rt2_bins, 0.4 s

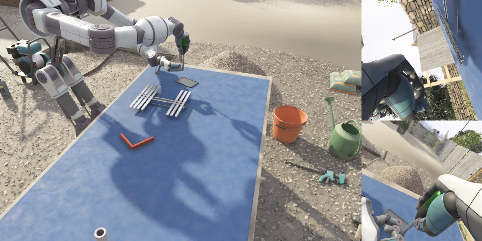R 736 190 289, 4 19 -98, 17 97 19, 20, tips 21 37 153, 34 76 155, 9 79 154. L 744 191 161, 96 26 -9, -28 92 -28, 0, tips 24 -50 133, 28 -65 135, 9 -54 84. Base. Camera 1231 -1426 968, -24 77 -59, 95 31 2

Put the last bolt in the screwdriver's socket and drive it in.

0 128 129 127 127 128 81 243 128 128 128 128 128 128 128 128 128 128 128 128 128 128 128 255 128 128 128 128 128 128 128 128 128 128 128 128
